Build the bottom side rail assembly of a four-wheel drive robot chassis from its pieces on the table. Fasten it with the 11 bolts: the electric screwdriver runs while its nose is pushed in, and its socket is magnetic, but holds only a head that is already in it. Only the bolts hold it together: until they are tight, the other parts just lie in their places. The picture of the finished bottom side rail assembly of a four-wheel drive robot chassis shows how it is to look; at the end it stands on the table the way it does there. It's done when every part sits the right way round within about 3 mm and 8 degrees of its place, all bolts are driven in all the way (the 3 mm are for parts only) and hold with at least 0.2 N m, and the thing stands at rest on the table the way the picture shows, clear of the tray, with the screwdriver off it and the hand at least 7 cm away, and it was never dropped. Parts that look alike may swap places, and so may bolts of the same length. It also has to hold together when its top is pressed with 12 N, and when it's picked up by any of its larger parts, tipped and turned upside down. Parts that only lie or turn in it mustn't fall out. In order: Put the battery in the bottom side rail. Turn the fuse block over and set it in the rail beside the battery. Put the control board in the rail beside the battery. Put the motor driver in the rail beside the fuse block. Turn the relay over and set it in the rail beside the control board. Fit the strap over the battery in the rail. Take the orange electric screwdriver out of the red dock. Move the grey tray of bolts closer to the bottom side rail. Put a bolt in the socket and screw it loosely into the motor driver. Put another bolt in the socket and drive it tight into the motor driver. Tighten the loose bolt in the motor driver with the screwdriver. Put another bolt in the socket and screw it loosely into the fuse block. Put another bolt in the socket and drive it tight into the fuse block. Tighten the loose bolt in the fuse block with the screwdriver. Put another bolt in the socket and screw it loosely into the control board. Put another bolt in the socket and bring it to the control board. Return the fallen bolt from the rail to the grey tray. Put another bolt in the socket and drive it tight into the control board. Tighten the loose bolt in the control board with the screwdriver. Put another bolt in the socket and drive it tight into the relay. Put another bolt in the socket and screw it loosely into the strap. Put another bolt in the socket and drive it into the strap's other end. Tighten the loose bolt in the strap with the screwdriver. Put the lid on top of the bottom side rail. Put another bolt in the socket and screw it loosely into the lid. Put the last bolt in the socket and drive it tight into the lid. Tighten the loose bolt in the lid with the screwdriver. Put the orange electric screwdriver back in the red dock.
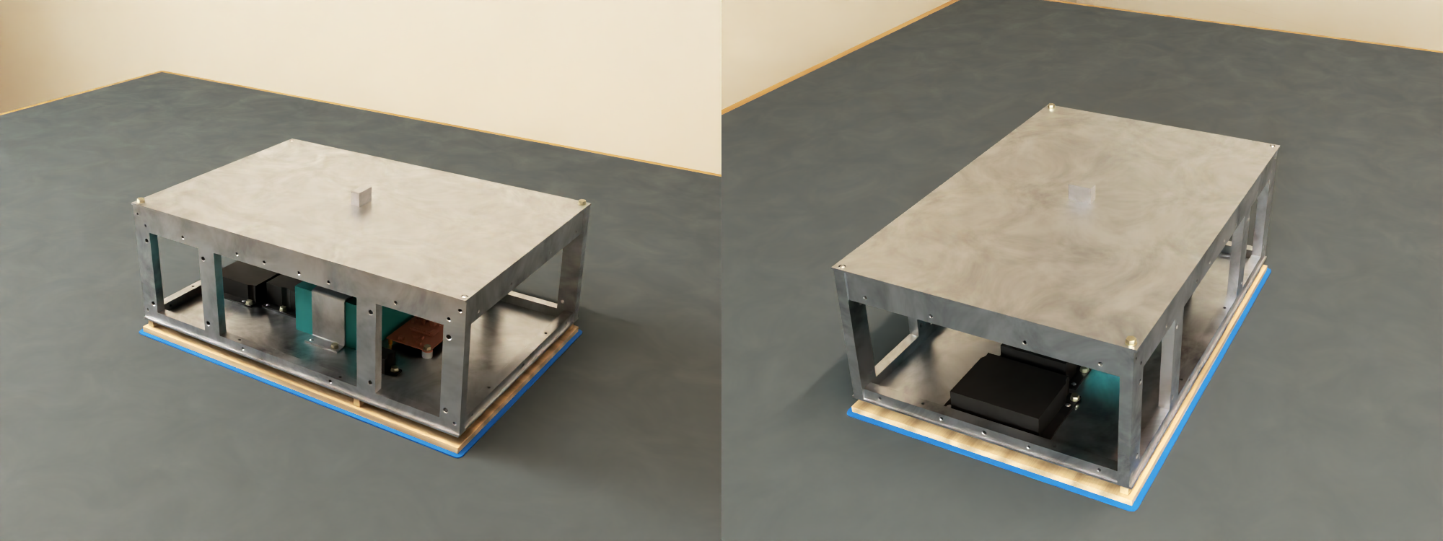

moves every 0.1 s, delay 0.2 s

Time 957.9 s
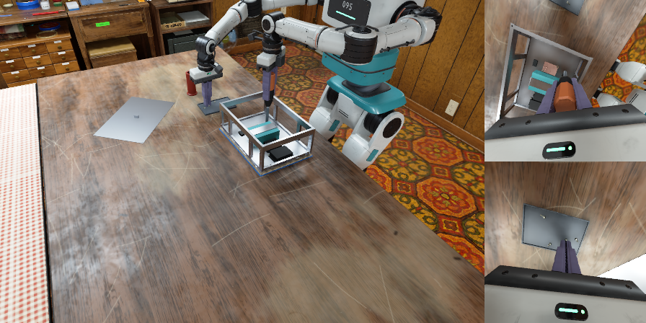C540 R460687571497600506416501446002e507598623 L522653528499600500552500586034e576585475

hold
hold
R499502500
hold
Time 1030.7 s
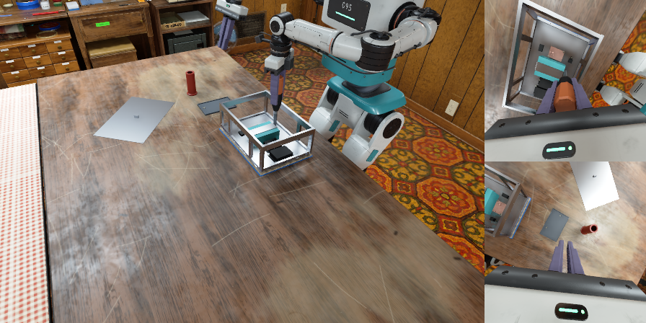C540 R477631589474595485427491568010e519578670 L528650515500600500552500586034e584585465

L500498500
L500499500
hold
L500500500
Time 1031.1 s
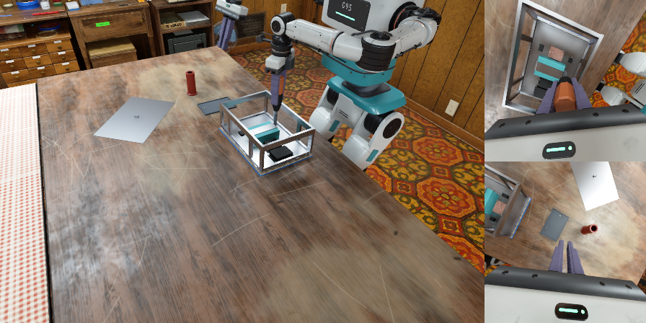C540 R477631589474595485427491568010e519578670 L528650515500600499552501586034e585585465

L500501500
hold
hold
hold
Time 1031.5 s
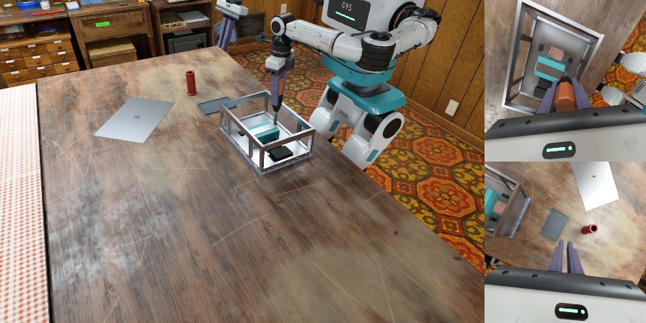C540 R477631589474595485427491568010e519578670 L528651515500600499552501586034e585585465

hold
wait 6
L500501500
L500503500
L500504500
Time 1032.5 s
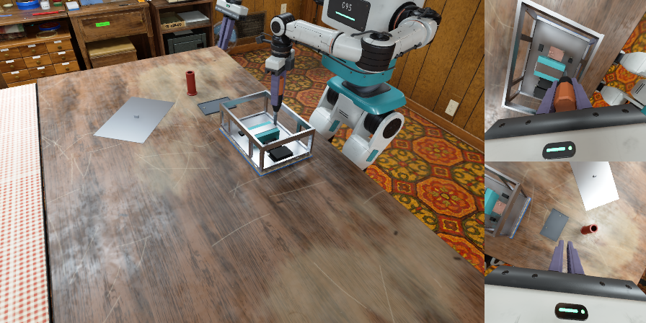C540 R477631589474595485427491568010e519578670 L528651515500600499552501586034e585585465

L500505500
hold
L500504500
hold
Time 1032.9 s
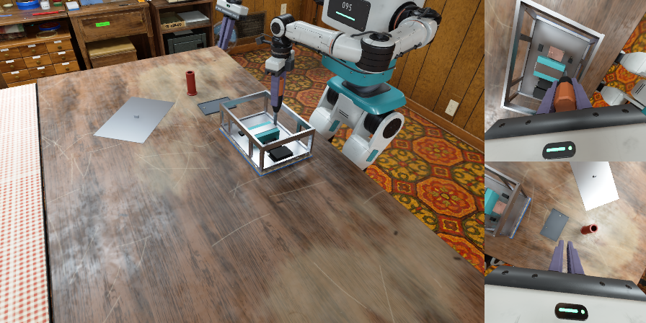C540 R477631589474595485427491568010e519578670 L528652515500600499552501586034e584586465

L500505499
hold
L500505500
L500505500
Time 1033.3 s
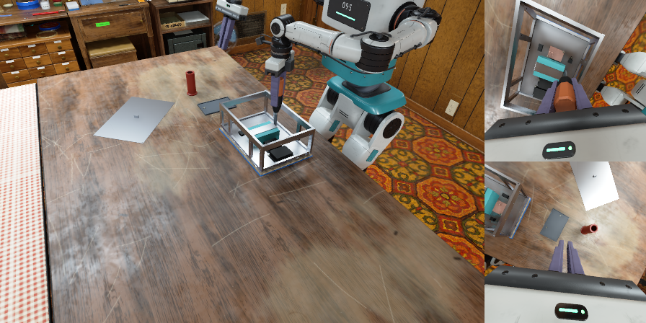C540 R477631590474595485427491568010e519578670 L528652515500600499552501586034e584586465

hold
L500505499
L500506499
hold
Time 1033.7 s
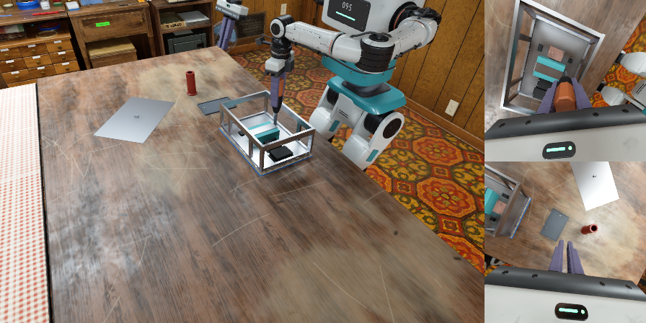C540 R477631590474595485427491568010e519578670 L528652515500600499552501586034e584586465

hold
hold
L500506500
hold
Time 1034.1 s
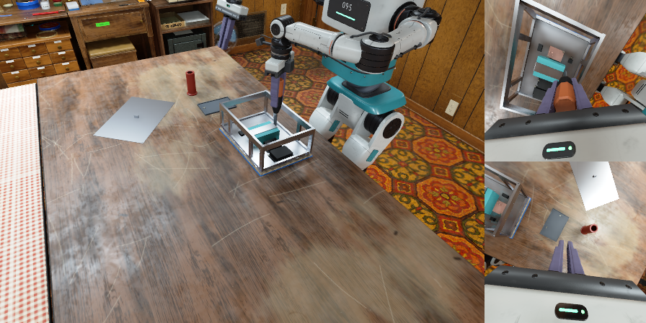C540 R477631590474595485427491568010e519578670 L528653515500600499552501586034e584586465

hold
L500506499
hold
L500506499
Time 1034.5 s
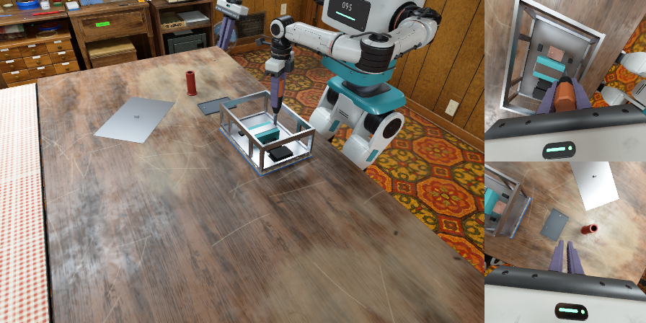C540 R477631590474595485427491568010e519578670 L528653515500600499552501586034e584586465

hold
L500507500
hold
hold
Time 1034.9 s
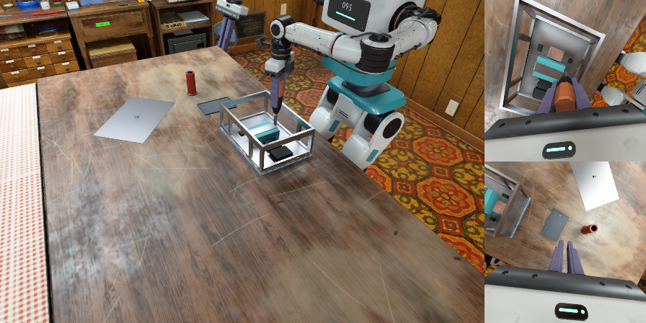C540 R477631590474595485427491568010e519578670 L528653515500600499552501586034e584586465

L500506499
hold
hold
hold
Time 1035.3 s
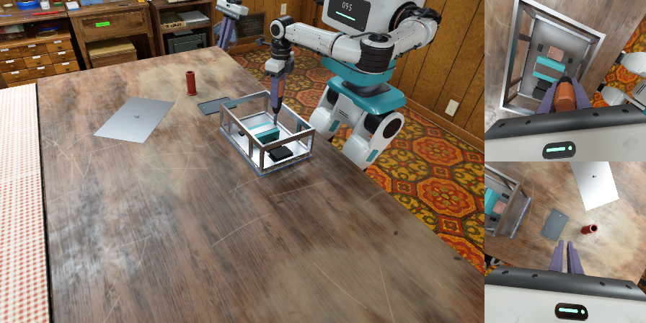C540 R477631590474595485427491568010e519578670 L528653515500600499552501586034e584587465

hold
Le500517500
Re500499500
Le501508500
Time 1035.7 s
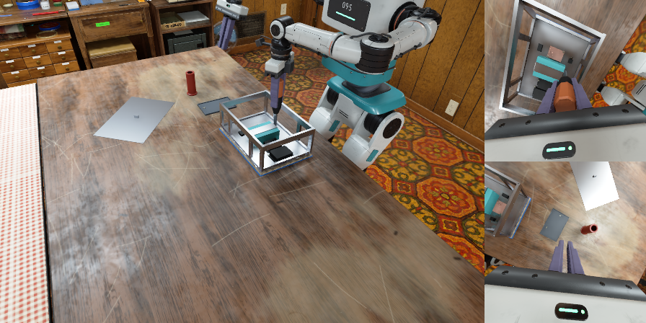C540 R477631590474595485427491568010e519579670 L528653515500600499551501586034e584589465

Re499496500
L500507500
hold
L500507500
